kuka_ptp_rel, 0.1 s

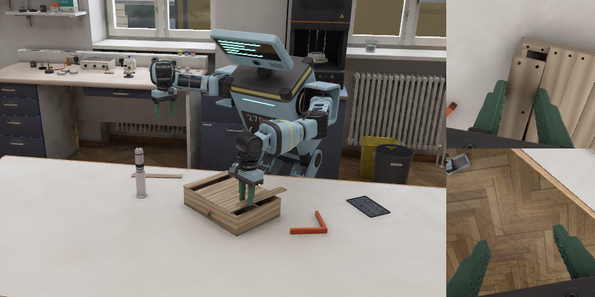R joints 118 75 -65 122 -78 110 -31, 396 -369 992, 0 0 -100, 98 -18 0, 70. L joints 125 29 -97 50 -84 87 8, 679 307 888, 2 -1 -100, -22 -98 1, 31. Torso joints 353. Base. Camera 1858 1143 1643, -73 -58 -37, -63 78 1

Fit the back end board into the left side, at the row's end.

R: PTP_REL {A1 0.02, A2 0.02, A3 0.01, A4 0.05, A5 0.02, A6 0.01, A7 0.03}
L: PTP_REL {A1 -0.53, A2 -0.19, A3 -0.11, A4 0.07, A5 -0.26, A6 -0.72, A7 1.01}
L: GRIP(26.4)
